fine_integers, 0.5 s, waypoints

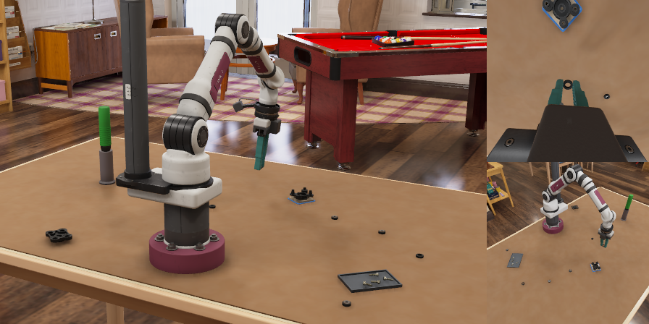R 456 46 97, -1 12 -99, -99 -12 -1, 16. Camera -1351 -843 701, 85 44 -28, 46 -89 1
45615,4600,9736,-22895,20246,1299,1649

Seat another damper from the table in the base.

48946,-6074,7736,-21744,21046,1758,40
